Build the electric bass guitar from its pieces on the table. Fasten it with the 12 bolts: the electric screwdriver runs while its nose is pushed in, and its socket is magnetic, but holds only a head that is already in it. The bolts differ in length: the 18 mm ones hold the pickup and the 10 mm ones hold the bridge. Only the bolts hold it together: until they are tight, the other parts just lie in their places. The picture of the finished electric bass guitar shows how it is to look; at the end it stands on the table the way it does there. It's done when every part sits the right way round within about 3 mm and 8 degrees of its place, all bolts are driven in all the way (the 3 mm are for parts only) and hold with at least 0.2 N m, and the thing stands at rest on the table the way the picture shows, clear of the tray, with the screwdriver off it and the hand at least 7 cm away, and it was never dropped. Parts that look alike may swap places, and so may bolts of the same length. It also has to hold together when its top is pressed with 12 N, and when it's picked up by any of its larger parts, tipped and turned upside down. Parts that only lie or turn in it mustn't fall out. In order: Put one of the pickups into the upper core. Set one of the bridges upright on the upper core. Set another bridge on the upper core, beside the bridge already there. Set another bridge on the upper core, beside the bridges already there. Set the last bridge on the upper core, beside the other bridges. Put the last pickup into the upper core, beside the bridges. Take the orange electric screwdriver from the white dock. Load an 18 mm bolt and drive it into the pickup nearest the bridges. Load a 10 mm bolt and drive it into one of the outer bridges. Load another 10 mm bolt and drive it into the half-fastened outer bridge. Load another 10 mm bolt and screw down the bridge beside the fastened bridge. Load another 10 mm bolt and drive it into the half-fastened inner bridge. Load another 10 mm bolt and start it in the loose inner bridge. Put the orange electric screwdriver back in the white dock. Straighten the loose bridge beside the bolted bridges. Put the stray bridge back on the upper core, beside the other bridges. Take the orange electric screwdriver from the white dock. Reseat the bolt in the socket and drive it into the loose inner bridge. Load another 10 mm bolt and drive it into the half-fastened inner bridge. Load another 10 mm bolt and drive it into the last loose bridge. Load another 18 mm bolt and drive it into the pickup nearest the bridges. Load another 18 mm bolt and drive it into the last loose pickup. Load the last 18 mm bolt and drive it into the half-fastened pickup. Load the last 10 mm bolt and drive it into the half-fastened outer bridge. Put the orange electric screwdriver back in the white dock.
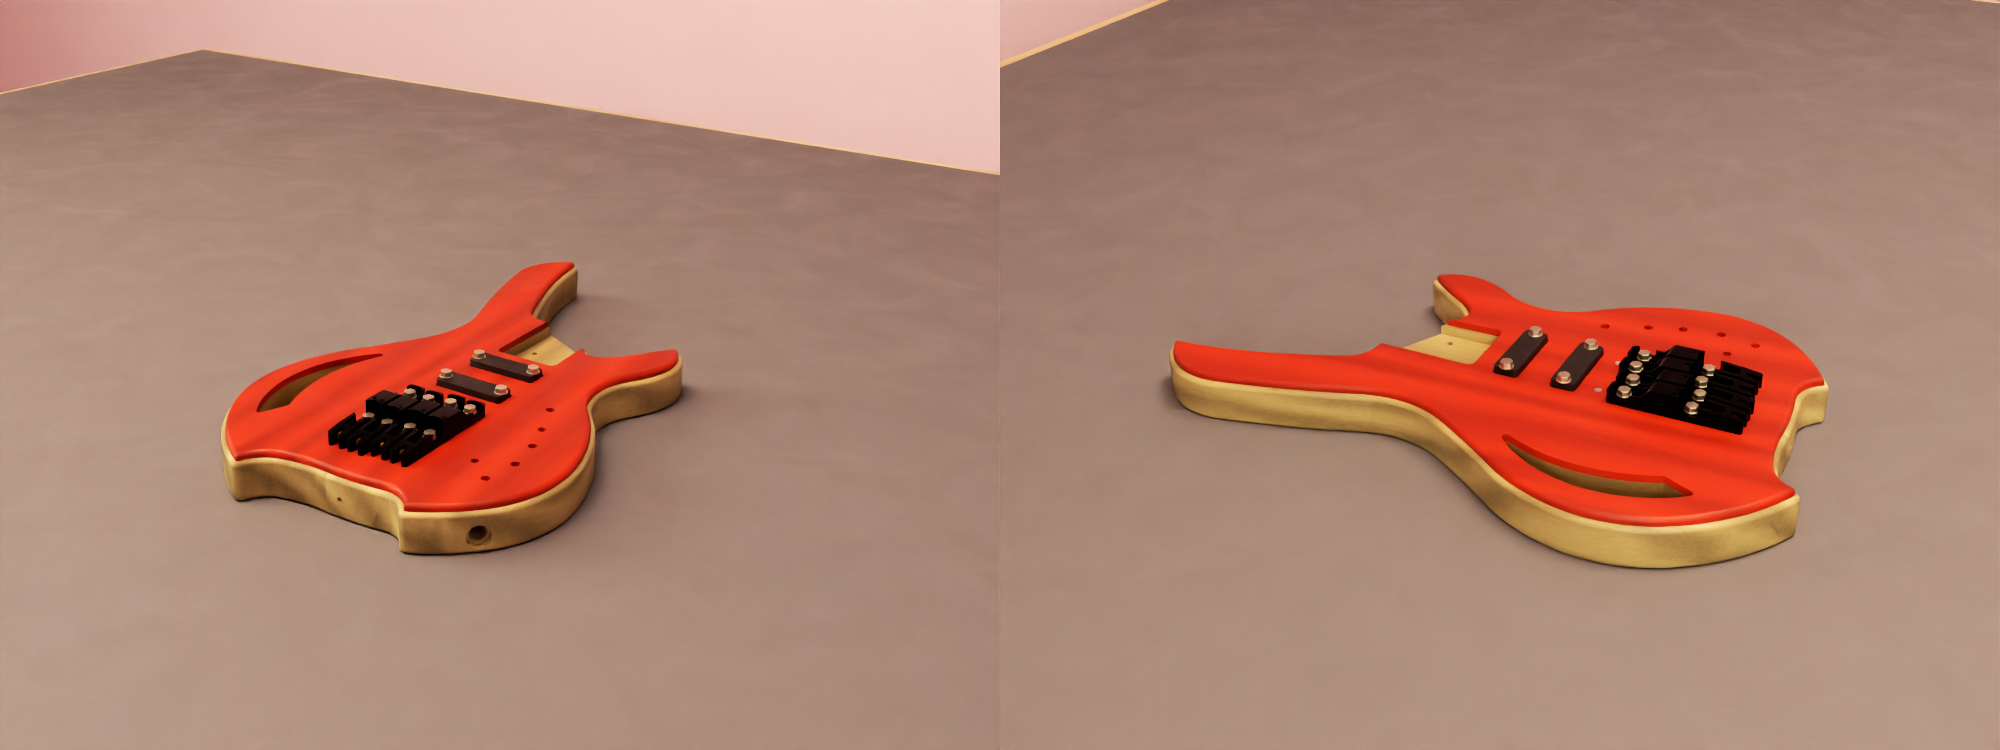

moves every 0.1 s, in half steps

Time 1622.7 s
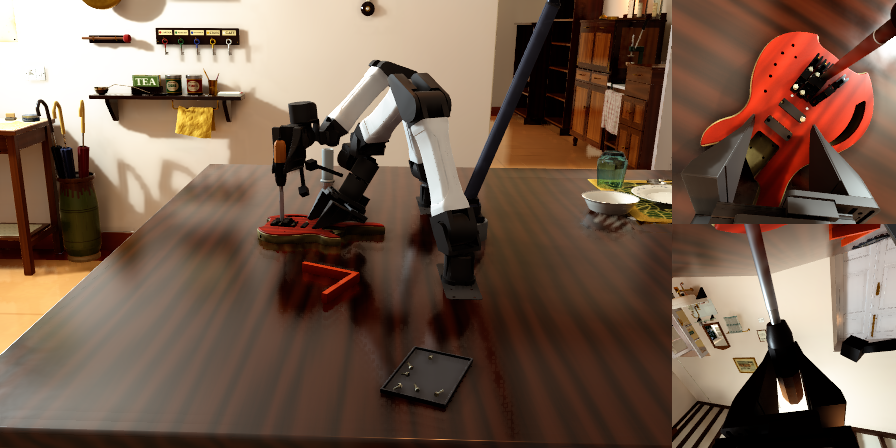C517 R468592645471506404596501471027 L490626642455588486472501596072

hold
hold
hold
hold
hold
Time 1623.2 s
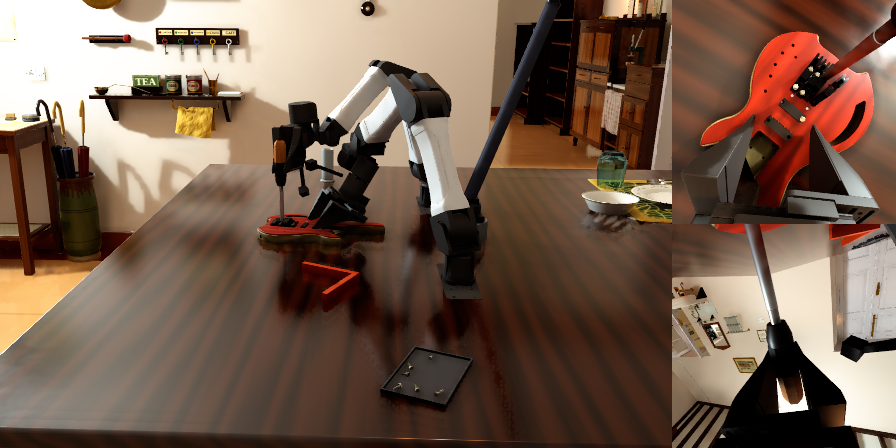C517 R468592645471506404596501471027 L490626642455588486472501596072

hold
hold
hold
hold
hold
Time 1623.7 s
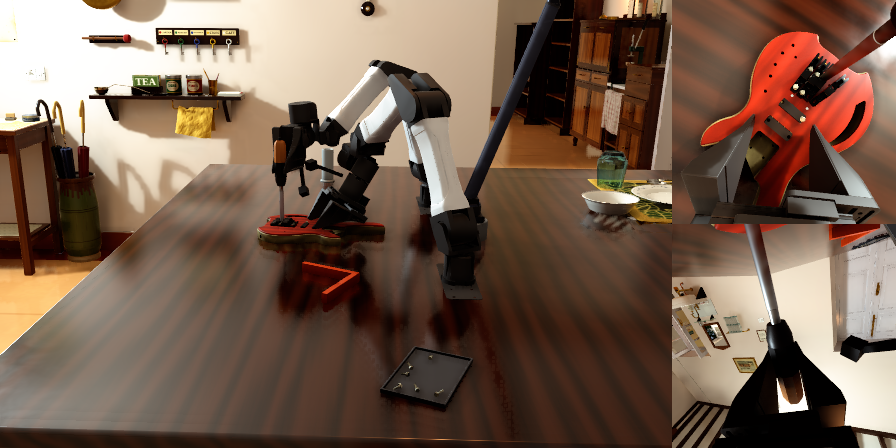C517 R468592645471506404596501471027 L490626642455588486472501596072

hold
hold
hold
hold
hold
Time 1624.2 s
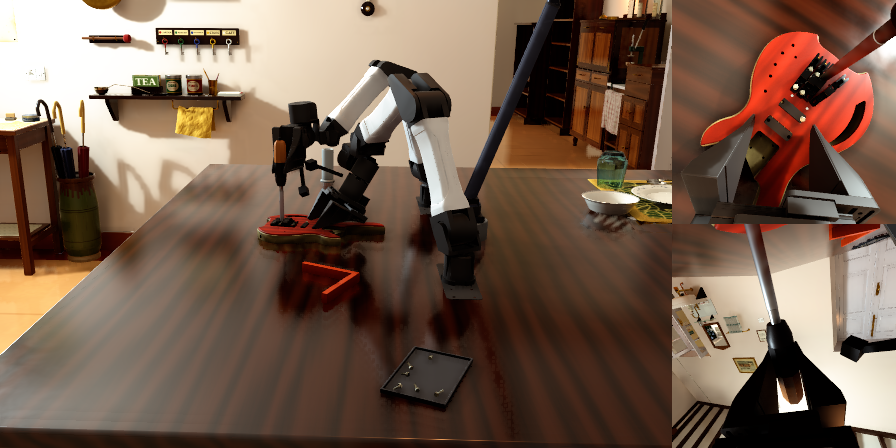C517 R468592645471506404596501471027 L490626642455588486472501596072

hold
hold
hold
hold
hold
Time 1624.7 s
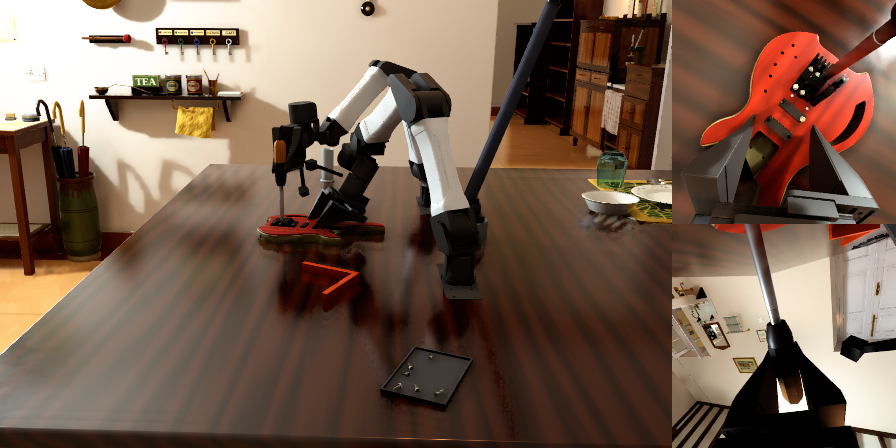C517 R468592645471506404596501471027 L490626642455588486472501596072

hold
hold
hold
hold
hold
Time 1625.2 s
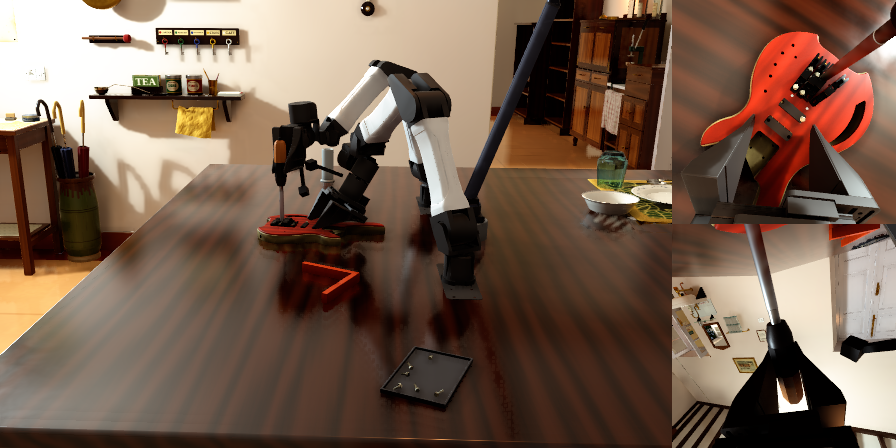C517 R468592645471506404596502471027 L490626642455588486472501596072

hold
hold
hold
hold
hold
